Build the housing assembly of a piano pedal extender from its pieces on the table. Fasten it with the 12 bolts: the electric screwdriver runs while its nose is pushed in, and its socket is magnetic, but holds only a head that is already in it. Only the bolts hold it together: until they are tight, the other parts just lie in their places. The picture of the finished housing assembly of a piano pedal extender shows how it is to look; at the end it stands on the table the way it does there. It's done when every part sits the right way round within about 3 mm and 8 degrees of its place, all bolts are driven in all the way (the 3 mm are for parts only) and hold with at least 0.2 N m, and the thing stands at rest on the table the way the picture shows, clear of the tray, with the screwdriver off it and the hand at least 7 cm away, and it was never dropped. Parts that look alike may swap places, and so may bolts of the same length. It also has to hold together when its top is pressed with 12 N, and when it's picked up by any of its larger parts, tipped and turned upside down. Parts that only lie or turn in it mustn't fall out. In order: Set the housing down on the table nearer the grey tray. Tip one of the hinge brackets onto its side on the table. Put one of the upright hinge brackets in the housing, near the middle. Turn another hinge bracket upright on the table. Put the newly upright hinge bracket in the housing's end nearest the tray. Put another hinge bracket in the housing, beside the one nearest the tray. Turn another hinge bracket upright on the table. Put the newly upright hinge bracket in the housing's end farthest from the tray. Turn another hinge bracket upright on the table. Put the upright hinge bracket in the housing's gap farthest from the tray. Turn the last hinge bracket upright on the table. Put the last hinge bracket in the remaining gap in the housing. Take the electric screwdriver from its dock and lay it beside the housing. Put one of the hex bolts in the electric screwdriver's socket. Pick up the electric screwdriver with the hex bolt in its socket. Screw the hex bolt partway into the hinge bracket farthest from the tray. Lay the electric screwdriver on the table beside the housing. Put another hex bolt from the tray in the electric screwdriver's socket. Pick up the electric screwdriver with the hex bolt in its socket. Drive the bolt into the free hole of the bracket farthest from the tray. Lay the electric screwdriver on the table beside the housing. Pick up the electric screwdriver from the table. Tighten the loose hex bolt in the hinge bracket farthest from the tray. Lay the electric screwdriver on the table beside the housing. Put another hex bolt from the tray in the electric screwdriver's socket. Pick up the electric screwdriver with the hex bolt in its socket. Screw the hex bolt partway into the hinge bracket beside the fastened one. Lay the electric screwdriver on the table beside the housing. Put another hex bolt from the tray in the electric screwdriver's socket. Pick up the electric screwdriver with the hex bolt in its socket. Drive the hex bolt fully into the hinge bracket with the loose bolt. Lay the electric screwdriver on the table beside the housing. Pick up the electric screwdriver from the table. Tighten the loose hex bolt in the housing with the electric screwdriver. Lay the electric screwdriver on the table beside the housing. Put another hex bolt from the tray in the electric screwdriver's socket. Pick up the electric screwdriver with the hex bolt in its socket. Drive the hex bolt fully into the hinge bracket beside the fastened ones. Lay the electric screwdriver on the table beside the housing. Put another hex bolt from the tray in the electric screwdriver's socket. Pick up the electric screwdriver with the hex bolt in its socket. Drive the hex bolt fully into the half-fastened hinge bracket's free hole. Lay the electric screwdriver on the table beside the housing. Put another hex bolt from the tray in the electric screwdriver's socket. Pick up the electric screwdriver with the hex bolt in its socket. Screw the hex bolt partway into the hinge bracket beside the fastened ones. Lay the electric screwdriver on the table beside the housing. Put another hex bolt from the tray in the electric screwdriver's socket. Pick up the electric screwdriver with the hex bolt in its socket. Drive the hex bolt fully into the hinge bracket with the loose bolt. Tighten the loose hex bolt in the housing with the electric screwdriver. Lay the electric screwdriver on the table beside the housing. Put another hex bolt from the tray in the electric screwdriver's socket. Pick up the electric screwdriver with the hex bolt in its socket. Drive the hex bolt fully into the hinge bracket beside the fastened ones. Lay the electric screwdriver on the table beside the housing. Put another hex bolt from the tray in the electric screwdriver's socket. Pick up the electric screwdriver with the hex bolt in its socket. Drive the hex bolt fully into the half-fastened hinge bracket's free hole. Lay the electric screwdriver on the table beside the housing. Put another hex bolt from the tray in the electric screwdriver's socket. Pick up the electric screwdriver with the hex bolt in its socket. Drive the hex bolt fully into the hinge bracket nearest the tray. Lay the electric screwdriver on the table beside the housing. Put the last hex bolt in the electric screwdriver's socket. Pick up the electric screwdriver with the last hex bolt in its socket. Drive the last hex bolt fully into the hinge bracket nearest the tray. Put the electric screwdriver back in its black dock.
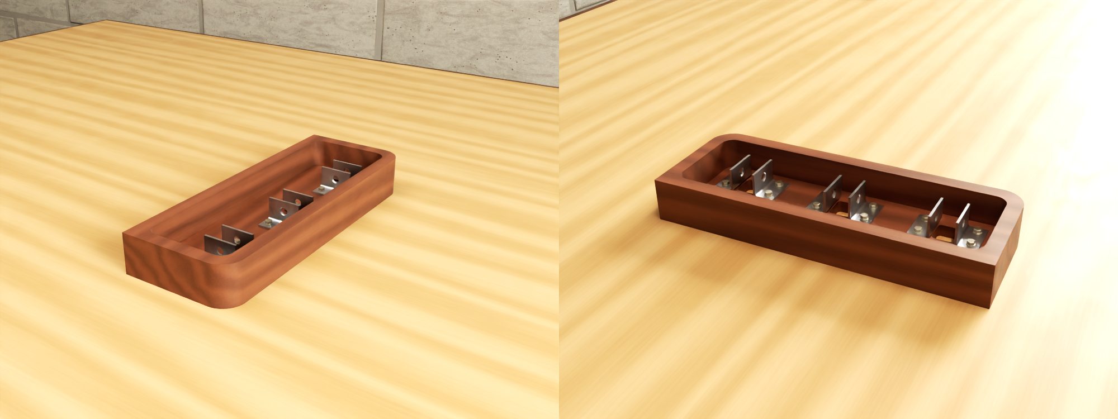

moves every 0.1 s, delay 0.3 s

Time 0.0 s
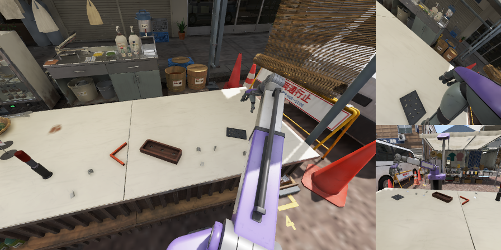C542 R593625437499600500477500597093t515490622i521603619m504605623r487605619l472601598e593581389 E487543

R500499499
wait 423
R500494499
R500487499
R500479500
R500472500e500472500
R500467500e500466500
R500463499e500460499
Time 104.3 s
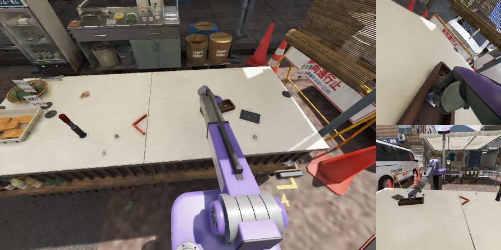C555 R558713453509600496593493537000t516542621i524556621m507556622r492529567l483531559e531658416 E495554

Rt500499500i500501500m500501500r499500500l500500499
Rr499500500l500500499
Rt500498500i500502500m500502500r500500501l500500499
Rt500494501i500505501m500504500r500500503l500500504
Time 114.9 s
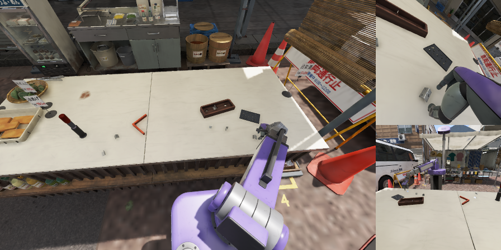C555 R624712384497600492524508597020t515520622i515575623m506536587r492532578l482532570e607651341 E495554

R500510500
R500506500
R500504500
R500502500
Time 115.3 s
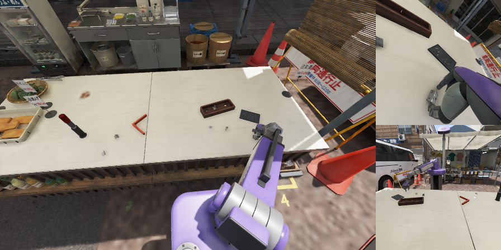C555 R621715385497600492524508597020t515520622i515575623m506536587r492532578l482532570e605654342 E495554

hold
hold
hold
hold
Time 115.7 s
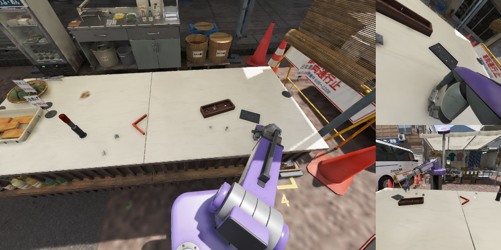C555 R621717385497600492524508597020t515520622i515575623m506536587r492532578l482532570e605656342 E495554

hold
hold
hold
hold
R500500499
R500501499
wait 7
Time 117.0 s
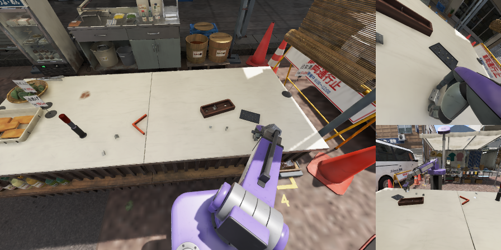C555 R621718385497600492524508597020t515520622i515575623m506536587r492532578l482532570e605656342 E495554

Rt500501501i499498500
Rt500502500i500496500
R500499500t501507499i501490499m500499498r500499498l500500499
Rt501513497i502485498m500498496r500499496l501499496
Rm500498496l502499496
Rm500498496r500499496l502499496
Rm500498496r500499496l501499496
Rt500503500i500497500m500498496r500499496l501499496
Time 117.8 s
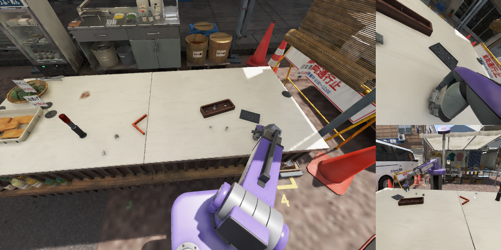C555 R621718385497600492524508597011t516525621i516567623m506535585r492531576l482532569e605656342 E495554

Rm500499496r500499496l501499496
Rt500503500i500497500m501499496r500499496l501500497
R499499500t500508499i501493498m501499496r500499496
R499498500t500508499m500499496r500499496l500500498
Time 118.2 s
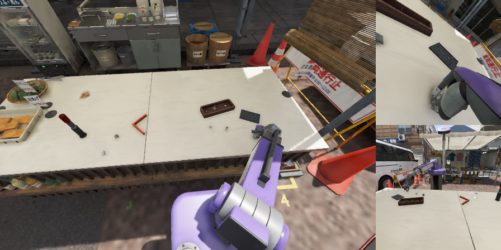C555 R621718385497600492524508597000t516533619i517559621m506533580r492530572l484530563e605656342 E495554

R500497500t500507499i501494498m500499496r500499496l500501498
Rt500504500i500498499m500500497r500500496
Ri500497499m500501498
Rt501506499i501495499m500501498
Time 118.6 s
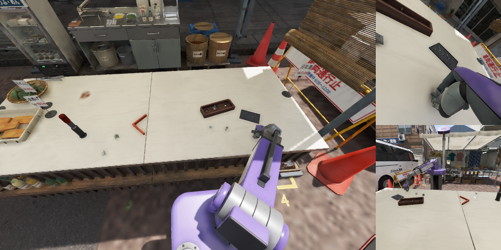C555 R621717385497600492524508597000t516538620i517553620m507532576r492529568l484530560e605656342 E495554

Ri501494498m500501498r499500497
Rt500507498i501493498
Rt500505499i501494498
Rt500503499i500497499m500500501r500501499
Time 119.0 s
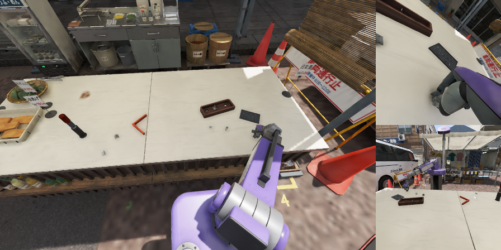C555 R621717385497600492524508597000t516540620i517554620m507532572r492529565l484531557e605656342 E495554

Rt500502500i500498500m500500503r500501501l500500503
Rt500501500i500499500m500501505r500501503l500500505
Ri500499500m500501506r500500504l500500506
Rt500501500i500501500m500501506r500500504l500501506
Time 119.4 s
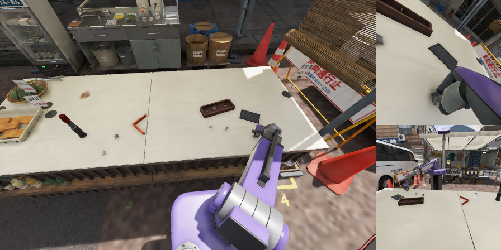C555 R621717385497600492524508597000t515540621i517553620m507533571r492529565l483531557e605656342 E495554

Rt501500500m500501506r500500504l500501506
Rt501500500m500500502r500500501l500500502
Rt500501500i500499500m500500498r500500498l500500498
Rt499500500m500499497
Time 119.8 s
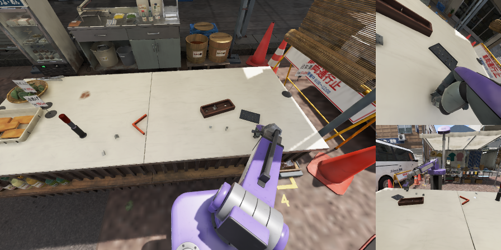C555 R621717385497600492524508597000t515539622i517554620m507533577r492529570l483531562e605656342 E495554

Rt499499500i499500500
Ri500501500m500500498l501500498
Rt500498499i500502500r500500499
Rt500496500i499505501m500501500l500499500
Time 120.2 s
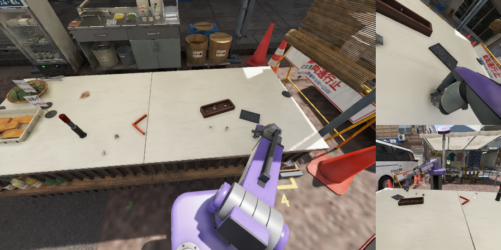C555 R621717385497600492524508597000t515538622i517554621m507534577r492530570l482531563e605656342 E495554

Rt500496500i499506501m500501505r500501503l500500504
Rm500502507r499501504l500501506
Rt500499500m499502507r499502505l500501505
Rt500498500i499503501m499502506r499501503l500501504
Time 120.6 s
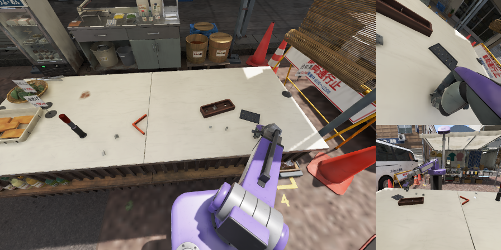C555 R621717385497600492524508597000t515536621i517556621m507534576r492530569l483531561e605656342 E495554

Rt500496500i499504501r500501503
R500499500t500495500i499506501m500501503r500500502l500501502
R500497500t500496500l500501502
R500494500m500500501r500500501l500501502
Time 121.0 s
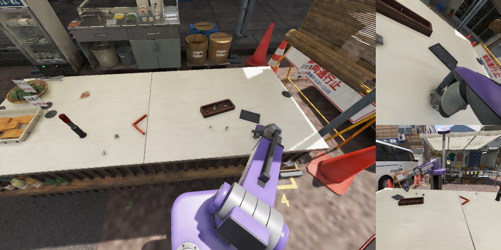C555 R621717385497600492524508597000t515534622i516561622m506536584r491531575l482531566e605656342 E495554

R500489500r500500501
R500485500
R499481499l500500501
R504481496l500500501
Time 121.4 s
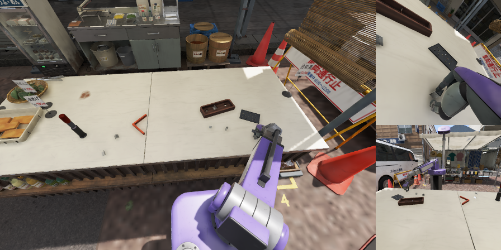C555 R621716385497600492524508597008t515529622i515567623m506537586r491531577l482532569e605655342 E495554

R515482491
R521487488l500500501
R516492491
hold
